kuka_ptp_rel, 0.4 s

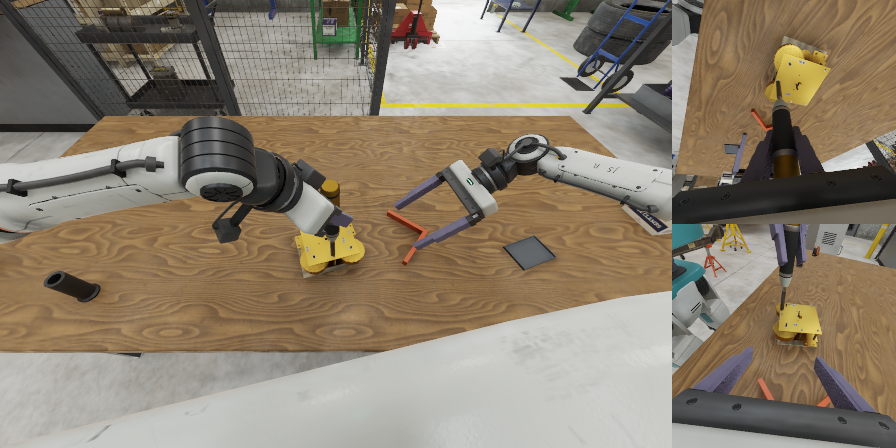R joints 55 72 -72 91 -48 66 -90, 424 -256 129, 0 77 -64, 100 0 0, 110. L joints 82 25 -83 120 64 -67 38, 412 -76 227, 30 -51 -81, 86 50 0, 32. Torso joints 376. Base. Head -12 54. Camera 141 -15 575, 58 -12 -81, -21 -98 0

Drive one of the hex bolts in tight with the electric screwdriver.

R: PTP_REL {A1 -0.01, A2 0.07, A3 0.01, A4 0.09, A5 0.01, A6 -0.03, A7 0.00}
L: PTP_REL {A1 -0.25, A2 -0.15, A3 -0.19, A4 0.04, A5 -0.46, A6 0.05, A7 0.22}
L: GRIP(21.8)
